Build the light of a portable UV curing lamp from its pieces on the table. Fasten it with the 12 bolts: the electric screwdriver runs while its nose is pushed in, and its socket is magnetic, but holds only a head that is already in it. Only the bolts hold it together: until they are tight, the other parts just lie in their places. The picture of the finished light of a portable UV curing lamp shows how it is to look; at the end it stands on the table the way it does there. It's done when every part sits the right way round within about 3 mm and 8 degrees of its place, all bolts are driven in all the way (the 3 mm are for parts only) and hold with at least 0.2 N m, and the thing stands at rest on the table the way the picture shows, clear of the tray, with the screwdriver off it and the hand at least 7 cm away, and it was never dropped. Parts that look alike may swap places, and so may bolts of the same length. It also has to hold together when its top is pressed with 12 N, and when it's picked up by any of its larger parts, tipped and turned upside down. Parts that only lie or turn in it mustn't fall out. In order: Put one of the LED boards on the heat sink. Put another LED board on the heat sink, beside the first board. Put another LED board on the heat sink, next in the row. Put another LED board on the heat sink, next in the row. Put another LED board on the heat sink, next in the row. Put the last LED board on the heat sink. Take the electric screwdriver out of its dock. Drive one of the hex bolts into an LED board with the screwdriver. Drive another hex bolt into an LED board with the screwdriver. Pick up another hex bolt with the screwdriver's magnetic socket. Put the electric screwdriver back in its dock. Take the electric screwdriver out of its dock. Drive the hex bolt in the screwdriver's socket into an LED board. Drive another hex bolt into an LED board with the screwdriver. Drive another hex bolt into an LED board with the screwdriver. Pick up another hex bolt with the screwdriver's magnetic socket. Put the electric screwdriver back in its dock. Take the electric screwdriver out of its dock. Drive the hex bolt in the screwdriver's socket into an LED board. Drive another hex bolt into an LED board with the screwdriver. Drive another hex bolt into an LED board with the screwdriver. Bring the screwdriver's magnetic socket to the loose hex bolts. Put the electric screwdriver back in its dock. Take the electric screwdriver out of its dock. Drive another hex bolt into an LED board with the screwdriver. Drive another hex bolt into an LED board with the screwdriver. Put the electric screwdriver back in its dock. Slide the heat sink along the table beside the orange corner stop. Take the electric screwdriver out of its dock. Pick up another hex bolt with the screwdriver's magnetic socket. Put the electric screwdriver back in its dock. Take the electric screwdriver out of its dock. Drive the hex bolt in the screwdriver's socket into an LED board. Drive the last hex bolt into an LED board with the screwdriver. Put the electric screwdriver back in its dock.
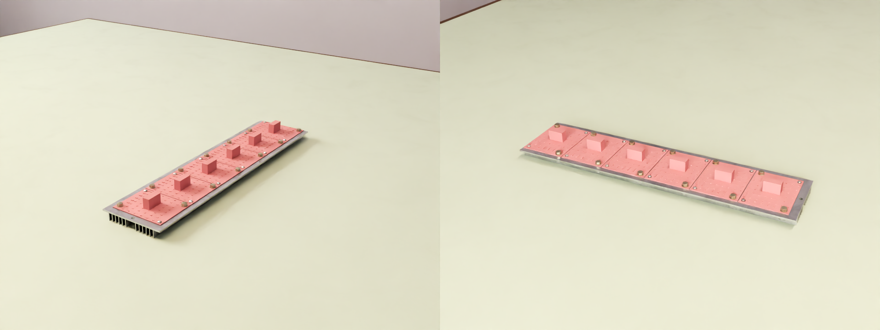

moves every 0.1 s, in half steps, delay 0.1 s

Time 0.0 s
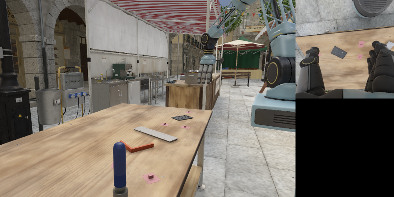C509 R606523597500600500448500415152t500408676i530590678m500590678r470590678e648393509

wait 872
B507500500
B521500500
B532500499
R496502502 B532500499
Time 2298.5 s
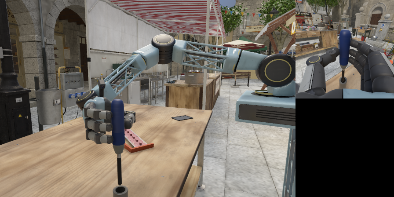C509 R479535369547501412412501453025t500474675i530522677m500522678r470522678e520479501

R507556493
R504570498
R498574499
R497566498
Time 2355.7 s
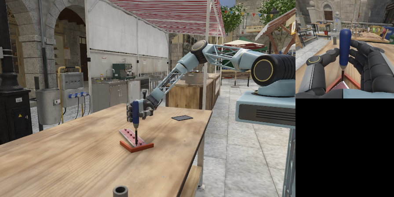C509 R486557487472502404404500528025t500474675i530522678m500522678r470522678e587477574

hold
hold
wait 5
Rm500487496
hold
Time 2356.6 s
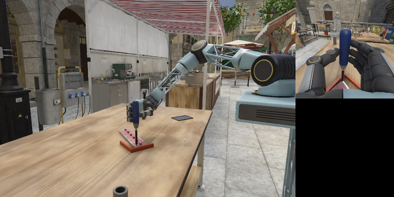C509 R486557487472502404404500528025t500474675i530522678m500522678r470522678e587477574

hold
hold
hold
hold
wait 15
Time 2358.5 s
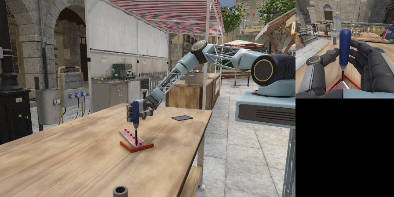C509 R486557487472502404404500528025t500474675i530522678m500522678r470522678e587477574

hold
hold
hold
hold
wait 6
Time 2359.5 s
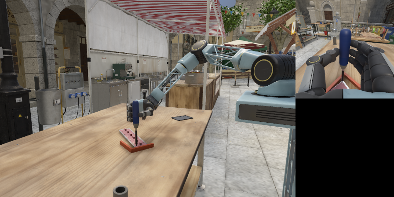C509 R486557487472502404404500528025t500474675i530522678m500522678r470522678e587477574

hold
hold
hold
hold
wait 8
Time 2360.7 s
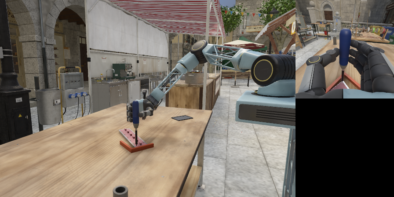C509 R486557487472502404404500528025t500474675i530522678m500522678r470522678e587477574

hold
hold
hold
hold
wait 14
